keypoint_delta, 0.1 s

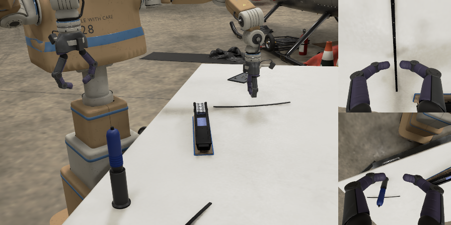R -263 296 974, 0 100 0, 64 -1 77, 35, tips 0 -27 131, 0 25 131. L 303 515 1429, 0 100 0, 1 0 -100, 19, tips 0 18 130, 0 -18 131. Base. Camera 558, -2 37 93, 100 6 0

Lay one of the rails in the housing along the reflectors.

R500500500i500500500 L501512499499500496499500505t500500500i500500499 B500500500
